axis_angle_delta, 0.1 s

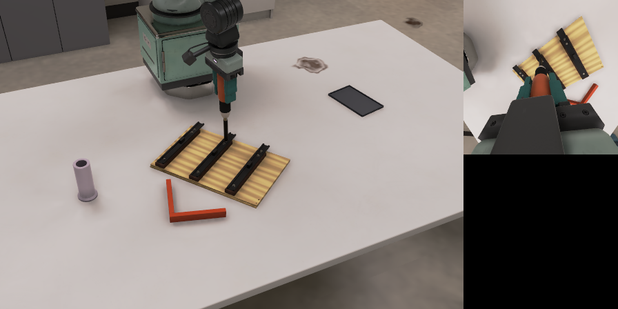R 365 -40 183, -7 8 -99, 98 19 -5, 35. Camera 1382 -508 884, -70 34 -63, 42 91 2

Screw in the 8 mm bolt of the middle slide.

position: 0.7 -1.1 -0.2; rotation: 0.81 0.59 0.00 4.5; gripper: 0.0
